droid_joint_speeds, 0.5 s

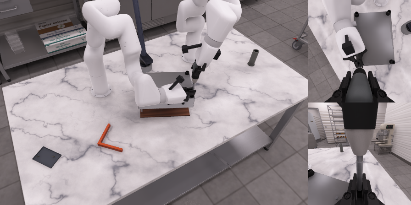R joints 62 15 -45 136 112 75 -144, 477 10 196, 15 97 -18, 99 -15 -1, 10. L joints 17 8 13 91 16 82 -93, 480 23 342, -15 -26 -95, -86 51 0, 36. Camera 1110 -552 1049, -58 33 -75, 49 87 0

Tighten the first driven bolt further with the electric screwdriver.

[-0.11, 0.16, 0.00, -0.15, -0.19, 0.26, 0.06, 1.00, 0.00, 0.00, 0.00, 0.00, 0.00, 0.00, 0.00, 0.71]
